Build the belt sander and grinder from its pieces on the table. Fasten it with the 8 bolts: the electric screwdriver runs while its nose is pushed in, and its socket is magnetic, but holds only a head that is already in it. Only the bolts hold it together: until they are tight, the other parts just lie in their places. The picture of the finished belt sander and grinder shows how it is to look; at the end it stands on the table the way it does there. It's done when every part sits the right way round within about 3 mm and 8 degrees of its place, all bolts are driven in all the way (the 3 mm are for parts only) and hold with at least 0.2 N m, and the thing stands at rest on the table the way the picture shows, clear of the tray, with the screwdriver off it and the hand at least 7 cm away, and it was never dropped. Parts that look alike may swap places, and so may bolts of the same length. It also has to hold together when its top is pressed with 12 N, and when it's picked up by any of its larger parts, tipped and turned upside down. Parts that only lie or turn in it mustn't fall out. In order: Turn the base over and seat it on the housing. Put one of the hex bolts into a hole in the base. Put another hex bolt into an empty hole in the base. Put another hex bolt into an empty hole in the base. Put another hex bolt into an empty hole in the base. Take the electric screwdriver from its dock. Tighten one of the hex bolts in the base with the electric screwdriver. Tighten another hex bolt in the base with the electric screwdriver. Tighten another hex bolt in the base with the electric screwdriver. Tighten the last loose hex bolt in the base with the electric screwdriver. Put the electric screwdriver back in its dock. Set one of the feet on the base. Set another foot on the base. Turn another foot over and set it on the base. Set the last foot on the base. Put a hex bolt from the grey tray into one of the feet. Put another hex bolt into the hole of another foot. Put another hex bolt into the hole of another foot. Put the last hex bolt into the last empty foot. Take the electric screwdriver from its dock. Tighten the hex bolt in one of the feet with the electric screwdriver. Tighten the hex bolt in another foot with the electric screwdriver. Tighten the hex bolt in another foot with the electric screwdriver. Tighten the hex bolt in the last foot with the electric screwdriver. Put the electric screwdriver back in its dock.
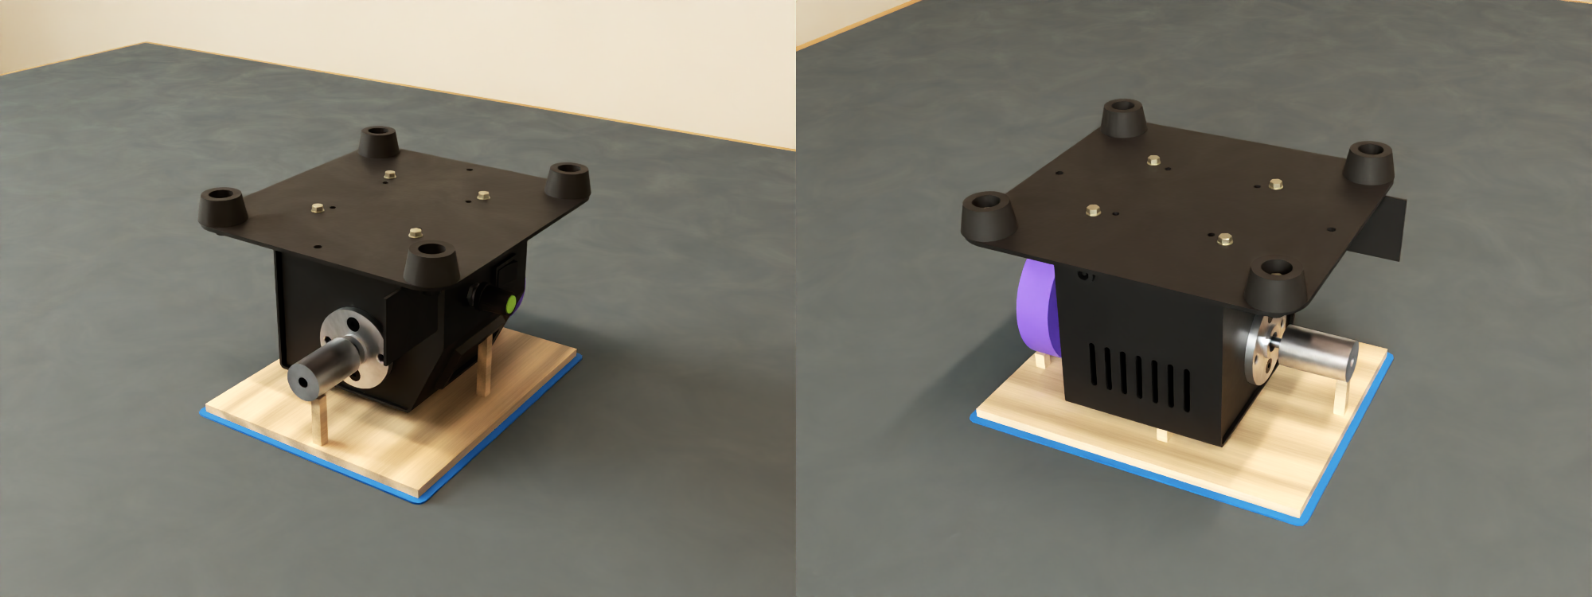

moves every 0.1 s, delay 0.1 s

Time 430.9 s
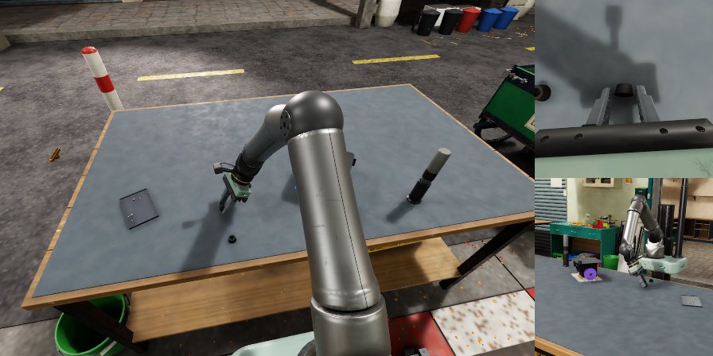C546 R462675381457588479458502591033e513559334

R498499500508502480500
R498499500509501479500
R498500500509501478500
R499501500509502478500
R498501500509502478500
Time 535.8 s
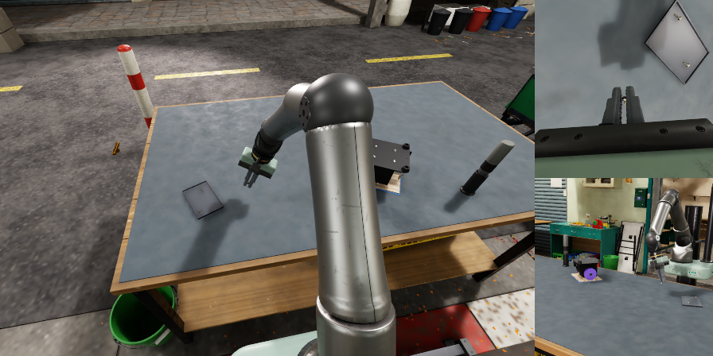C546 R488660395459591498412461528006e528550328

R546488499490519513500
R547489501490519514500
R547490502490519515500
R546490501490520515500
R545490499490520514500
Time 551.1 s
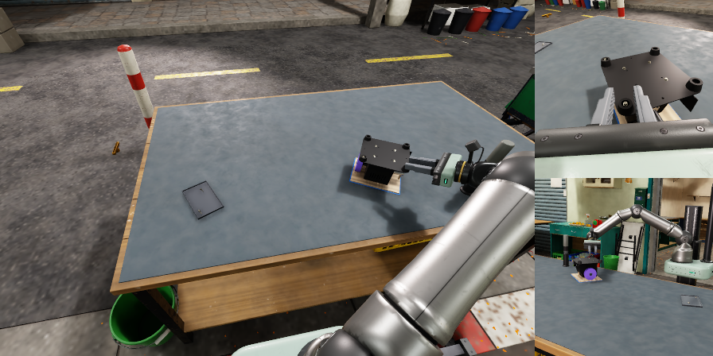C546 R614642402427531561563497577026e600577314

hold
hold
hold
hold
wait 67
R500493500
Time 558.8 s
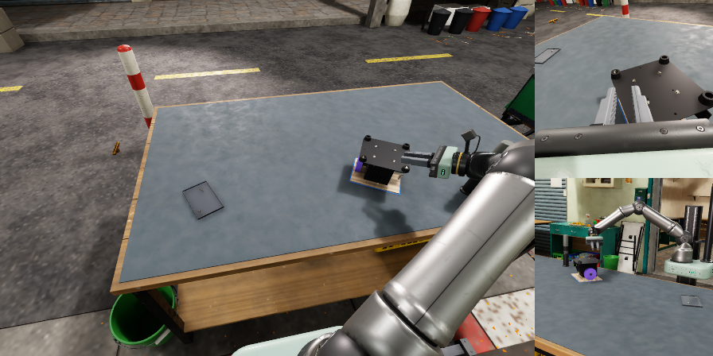C546 R603635402424536554561510579020e593568314

R452508501482495504500
R452510499480495503500
R451509499479496501500
R449508500478496500500
R451508499478496499500
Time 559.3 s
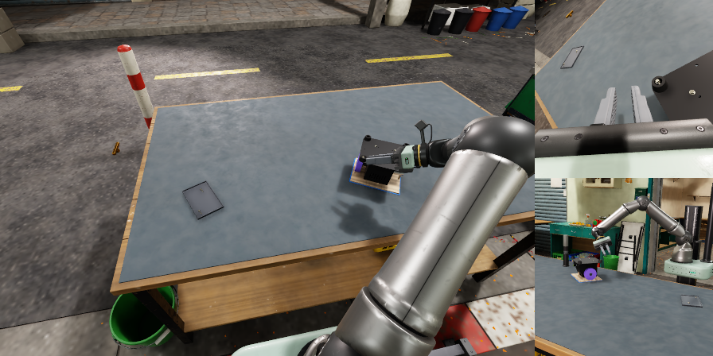C546 R575640402419549531554543573020e579561321

R454508498478497497500
R454508497479497495500
R452510498479497493500
R452510498480497491500
R453510498482497490500
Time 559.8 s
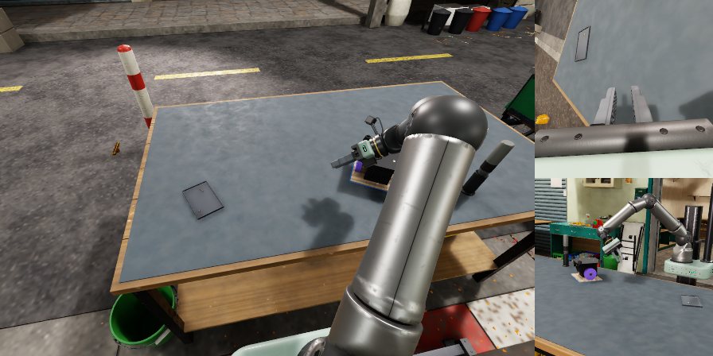C546 R549646401424565503556563554020e561558329

R455509498484497489500
R456508498486497487500
R455507499488497486500
R454506501490497485500
R454507501493497485500
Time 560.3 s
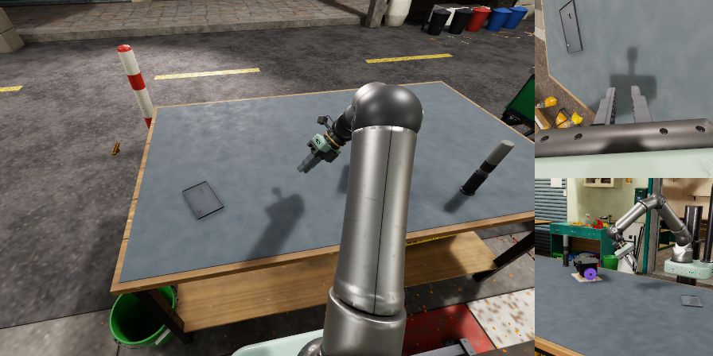C546 R523650400443580481569560540020e541557334

R453508501495496485500
R453508501496496485500
R453508501498495486500
R454508501500495487500
R454509501502495487500
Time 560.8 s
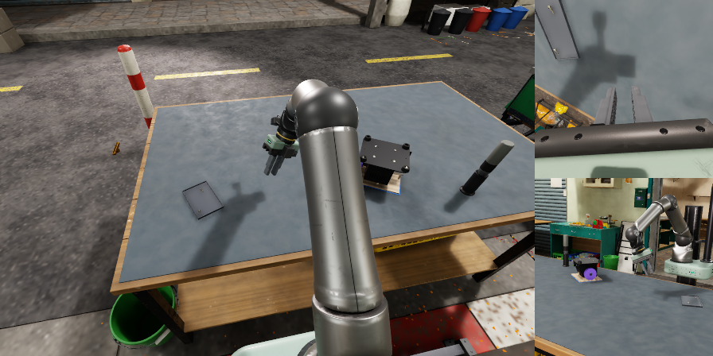C546 R497655401468591472580541544020e519560336

R455509501503494488500
R456507502504493489500
R456507503505492490500
R455508503506492491500
R455508502506493492500
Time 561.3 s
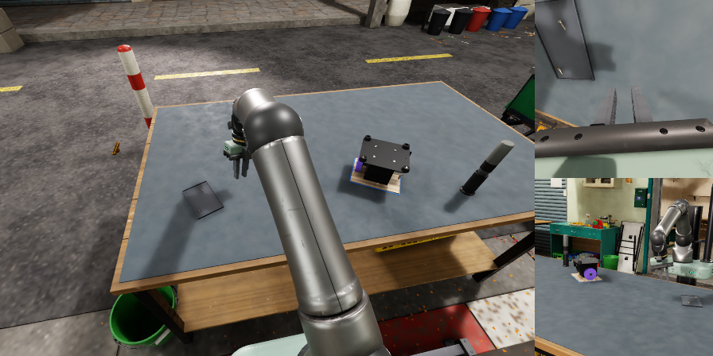C546 R472659402492597477580520557020e498567334

R455507501506493493500
R454507502506492494500
R452508505506492495500
R455510506505493496500
R460514505505494497500
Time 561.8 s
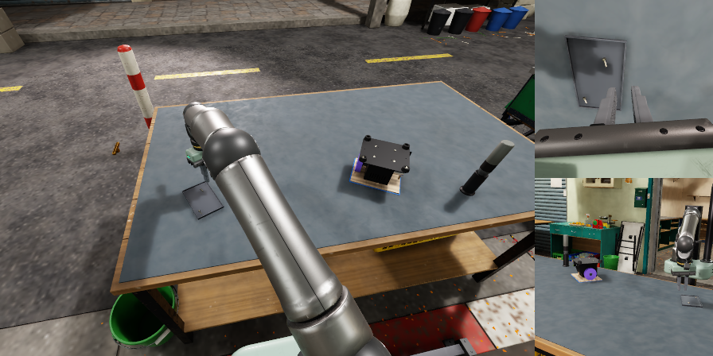C546 R446663404506599488572505570020e482580333

R472515503503496498500
R485515501502498499500
R495510500
R498503500
R499501500
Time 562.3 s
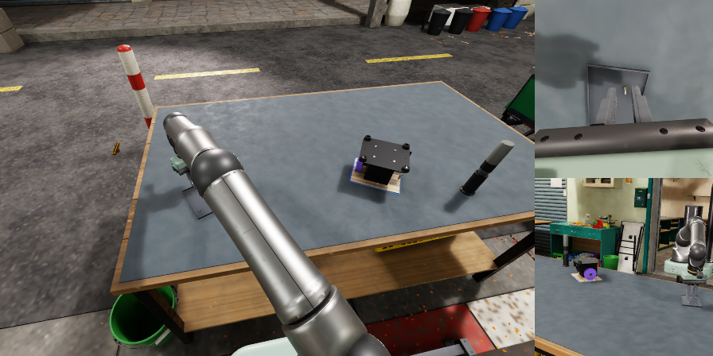C546 R438669405508599491569501572020e477588333

hold
hold
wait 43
R500501500
R501503500500501500500
R501505500
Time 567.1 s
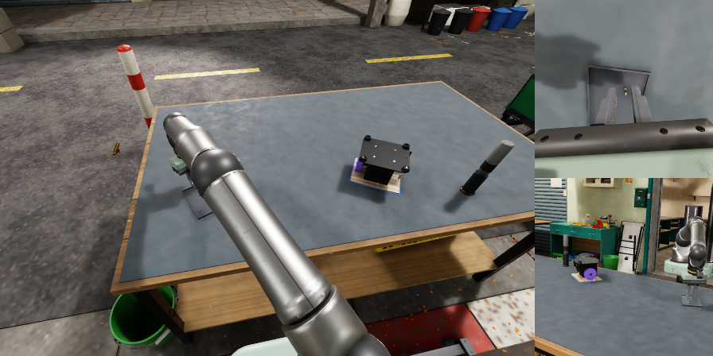C546 R438670404508599491569501572020e477588333

R501505500499501500500
R501505500499502500500
R501506500
R501506500500501500491
R500505500
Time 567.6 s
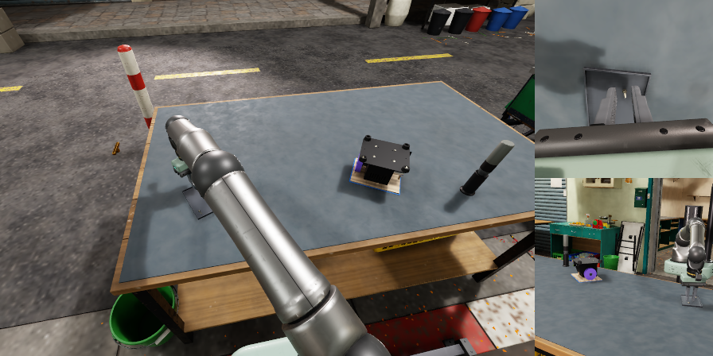C546 R438673404508599490571501570020e477590334

R500505500
R500505500
R500505500
R500504500
R500503500
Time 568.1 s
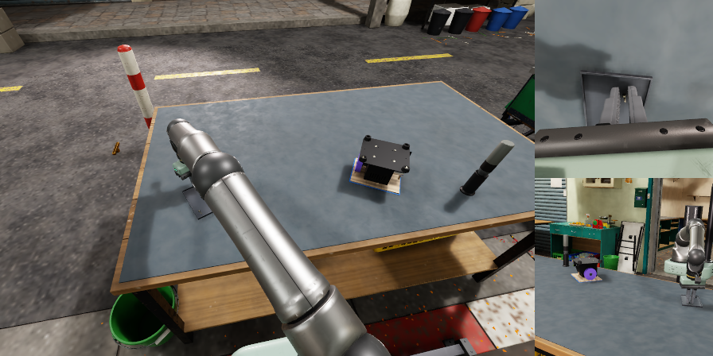C546 R438676404508599490571501570011e476591334

R500503500
R500503500
hold
R500501500500500499489
hold
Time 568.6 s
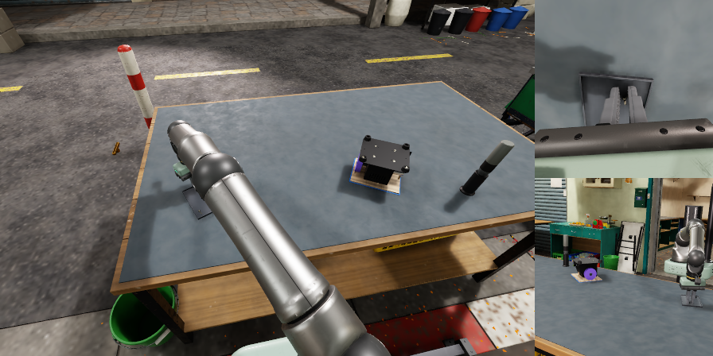C546 R438677405508599490571501570008e476592334

hold
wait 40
R500498500
R500489500500500501500
R503478500500501502500
R510468501499503503500
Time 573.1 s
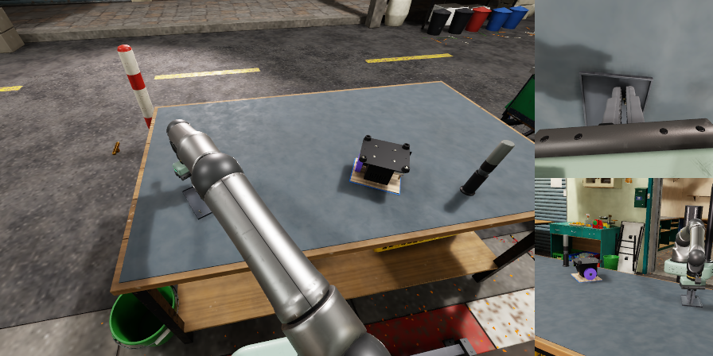C546 R438673404507599490572501570006e477588334

R520467502498505505500e514473497
R534474503497507506500
R544483504497508506500
R546489504497507507500
R546493503497507508500
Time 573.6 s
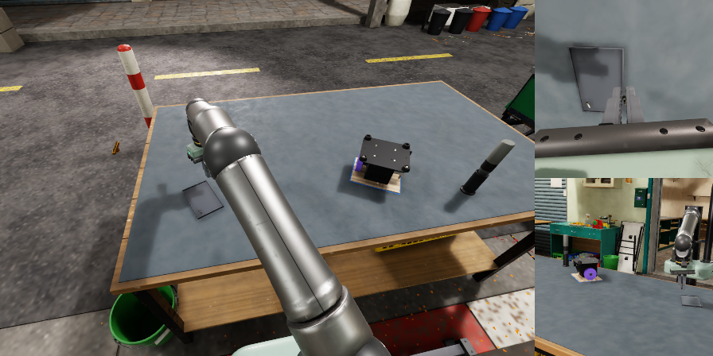C546 R455659406496599486578512561006e490572333

R547495504498508509500
R547494505498508509500
R546492505499508510500
R546492506500508511500
R548493507500508511500
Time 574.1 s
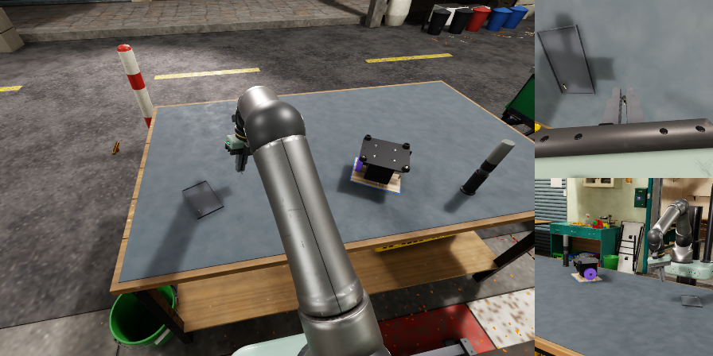C546 R481655409475596486583528548006e509562334

R547494508501508511500
R547493508502508511500
R548492507503507511500
R547492507505507511500
R546492508506507511500
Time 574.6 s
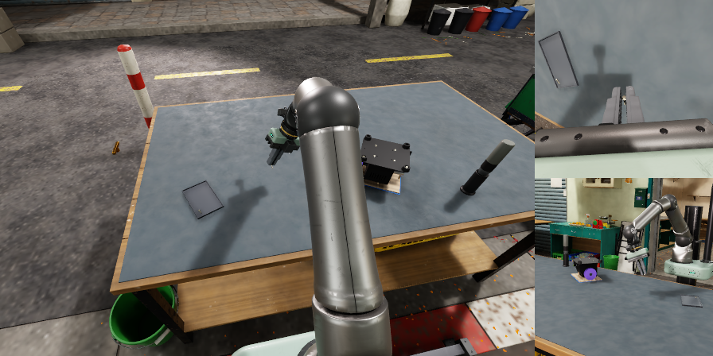C546 R508651413454589495581545537006e529558335

R546492508507507511500
R546491508509506510500
R547490508511506509500
R548491510511506509500
R547492509512506508500
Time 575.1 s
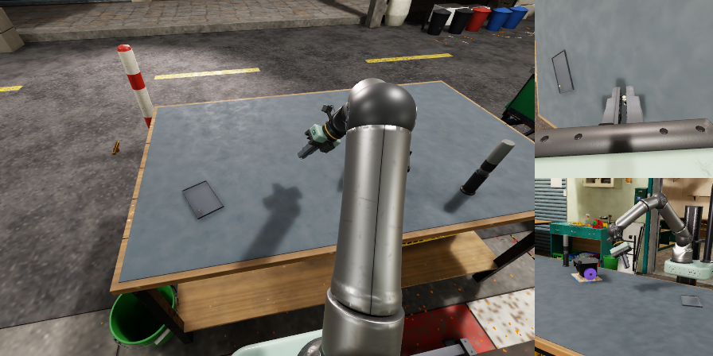C546 R535646417438577516576554536006e548557332

R546493509513506507500
R547492509514506505500
R548492510515506504500
R549491509516507502500
R549492509516507501500
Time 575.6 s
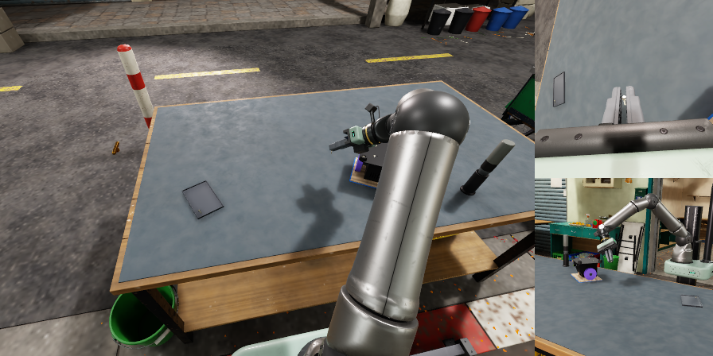C546 R561642423434563542575551541006e565559328

R550494509516506499500
R553494509516506498500
R553492509515507497500
R552490510515507496500
R550491509514506495500
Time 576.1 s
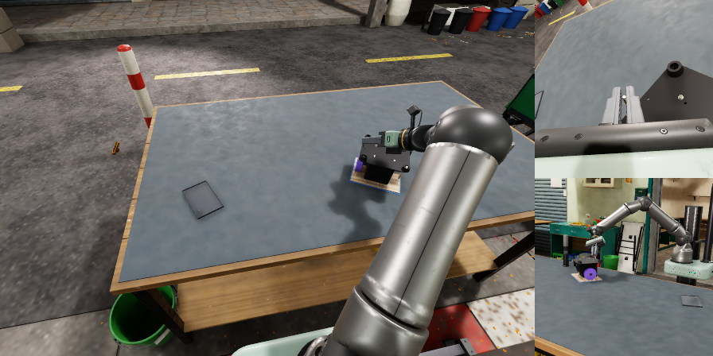C546 R590637428443548566582535545006e579564324

R551492508514506494500
R552491508513507493500
R553490507512507493500
R552492505511506493500
R550497504509506493500
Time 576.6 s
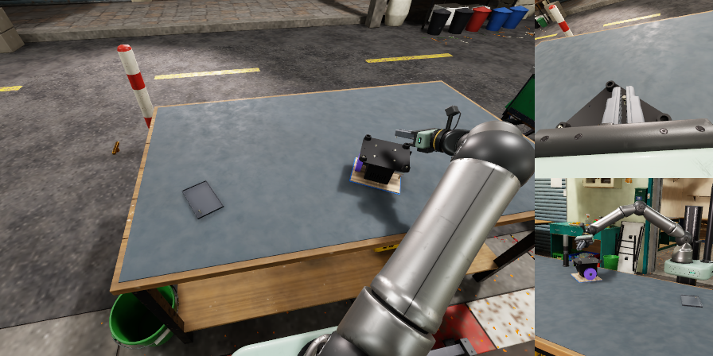C546 R620632432457536583590513541006e591574322

R544505504508505493500
R535512504507504495500
R520516503504503498500
R506514502501501499500
R500508501
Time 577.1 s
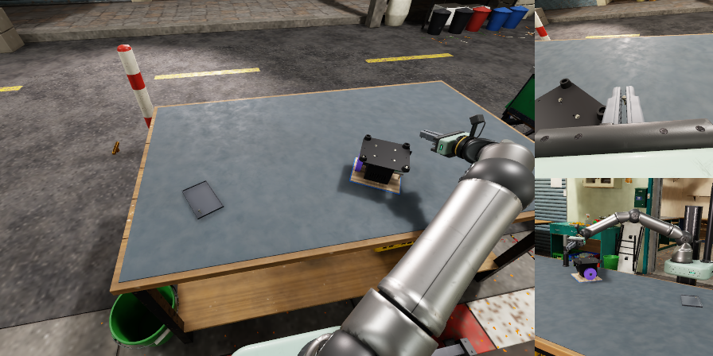C546 R638637434466530589593501535006e598585322

hold
hold
hold
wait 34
R498500499
R492501498
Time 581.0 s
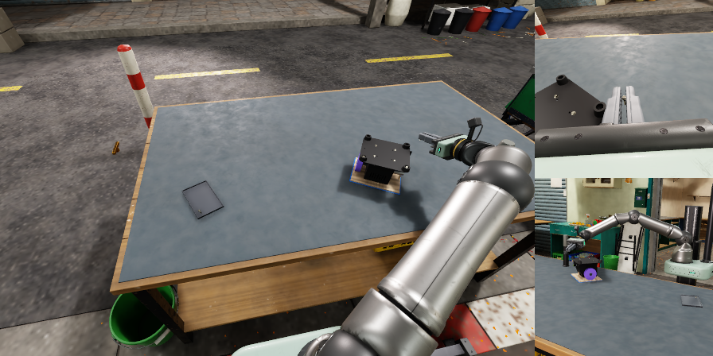C546 R637638434466530589593501536006e598585322

R486502498
R483502498499500499500
R482503498
R483505498
R487507499499500500500
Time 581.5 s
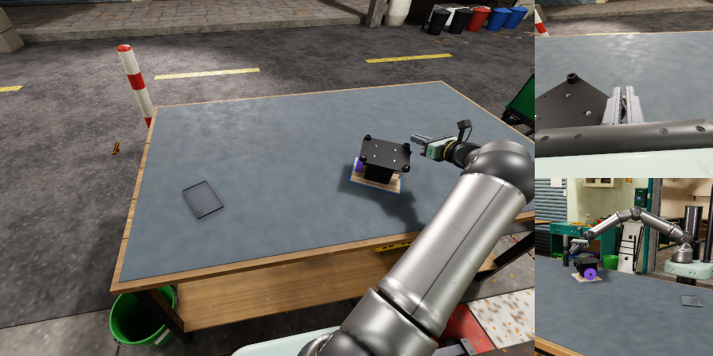C546 R629640432466531589594500535006e595578321

R493507499
R497507499
hold
hold
hold
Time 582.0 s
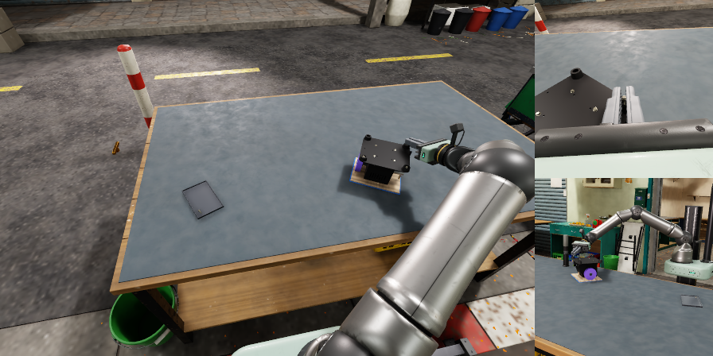C546 R627642432466532589594500535006e594578321

hold
Re505501496
hold
R501500500
hold
hold
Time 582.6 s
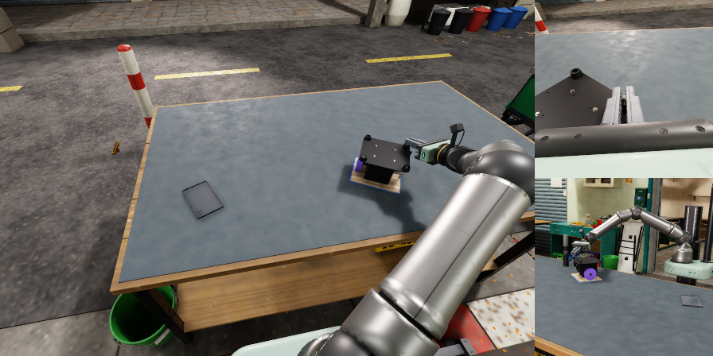C546 R627642432466532589594500535006e595578320

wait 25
R500500500501500499500
R500501500503500497500
R500501500504500496500
R500501500
R500501500
R500502500
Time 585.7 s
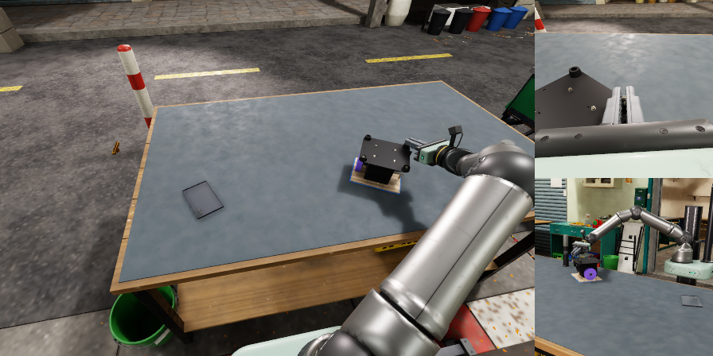C546 R627643432468529590593495535006e596578320

R500502500
R500502500
hold
R500500500500500499500
R501500500
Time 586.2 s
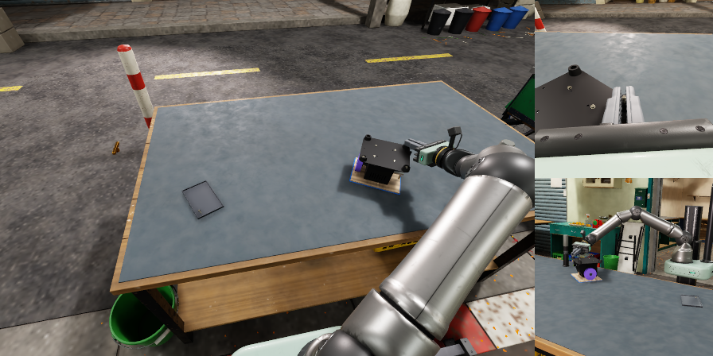C546 R627644432468530590593495535006e596579320

hold
R500500500499500500500
R500500500
hold
Re505501496
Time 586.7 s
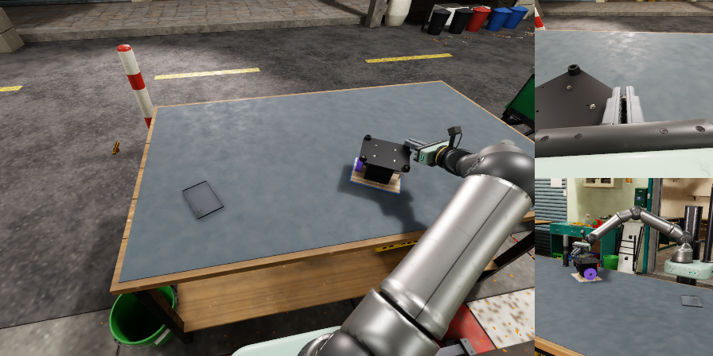C546 R627644432468531590593494535006e596579320

hold
hold
hold
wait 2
R500499500
hold
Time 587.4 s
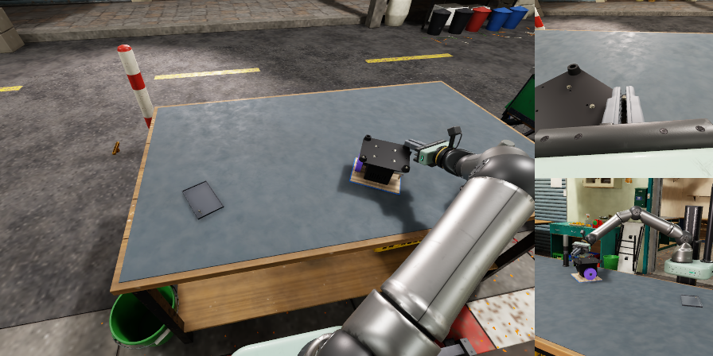C546 R627644432468531590593494535006e597579319

hold
hold
R500500500500500500514
R500500500500500500504
hold
